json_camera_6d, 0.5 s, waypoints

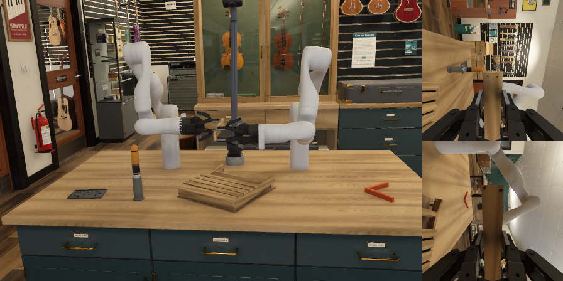R 19 -63 1661, 99 -1 -14, -4 -97 -24, 31. L 42 -25 1502, -99 1 15, -4 -97 -24, 31. Camera 633, -4 -97 -24
{"right": {"position": [0.019, -0.063, 1.661], "rotation": [0.137, -0.244, 0.960, -0.041, -0.970, -0.241], "gripper": 0.031}, "left": {"position": [0.042, -0.025, 1.502], "rotation": [-0.141, 0.247, -0.959, -0.044, -0.969, -0.243], "gripper": 0.031}}

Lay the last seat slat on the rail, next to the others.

{"right": {"position": [0.019, -0.063, 1.661], "rotation": [0.137, -0.245, 0.960, -0.041, -0.969, -0.242], "gripper": 0.047}, "left": {"position": [0.042, -0.025, 1.502], "rotation": [-0.139, 0.248, -0.959, -0.043, -0.969, -0.245], "gripper": 0.022}}
